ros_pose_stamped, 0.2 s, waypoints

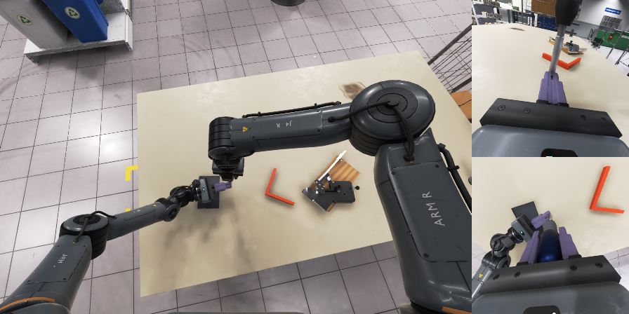R 409 23 216, 0 0 -100, -8 -100 0, 35. L 406 32 53, 26 -96 -11, -97 -26 0, 2. Base. Head 0 69. Camera 215 0 890, 36 0 -93, 0 -100 0
right_pose: {position: {x: 0.4092, y: 0.0229, z: 0.2163}, orientation: {x: 0.999, y: -0.039, z: 0.002, w: 0.001}}
right_gripper: {position: 0.0352}
left_pose: {position: {x: 0.4064, y: 0.0322, z: 0.0533}, orientation: {x: 0.591, y: -0.453, z: 0.531, w: 0.405}}
left_gripper: {position: 0.0019}
base: {forward: 0.0000, left: 0.0000, turn_left: 0.000}
head: {pan: 0.001, tilt: 1.202}

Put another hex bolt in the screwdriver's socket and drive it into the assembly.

right_pose: {position: {x: 0.4108, y: 0.0245, z: 0.2154}, orientation: {x: 0.996, y: 0.084, z: 0.006, w: 0.001}}
right_gripper: {position: 0.0000}
left_pose: {position: {x: 0.4073, y: 0.0322, z: 0.0551}, orientation: {x: 0.588, y: -0.453, z: 0.532, w: 0.407}}
left_gripper: {position: 0.0042}
base: {forward: 0.0000, left: 0.0001, turn_left: 0.000}
head: {pan: 0.002, tilt: 1.201}
